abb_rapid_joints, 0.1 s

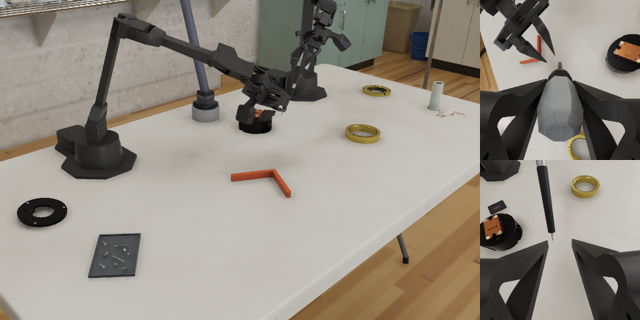R joints 42 18 92 47 47 105, 376 -34 152, -1 71 -70, 100 2 0, 30. L joints 43 7 83 25 65 -93, 357 85 254, 5 -57 -82, -75 52 -40, 33. Camera 1310 -1138 703, -63 63 -45, 70 71 2
T_ROB_R: MoveAbsJ [42.4,17.8,91.8,46.8,47.1,105.3], vmax, fine, tool0;
T_ROB_R: g_MoveTo 29.8;
T_ROB_L: MoveAbsJ [43.1,6.6,83.0,24.8,65.4,-92.5], vmax, fine, tool0;
T_ROB_L: g_MoveTo 33.1;

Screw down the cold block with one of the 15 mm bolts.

T_ROB_R: MoveAbsJ [38.9,17.6,91.8,44.7,48.9,107.4], vmax, fine, tool0;
T_ROB_L: MoveAbsJ [45.1,6.5,82.5,23.3,67.8,-93.0], vmax, fine, tool0;
T_ROB_L: g_MoveTo 28.7;
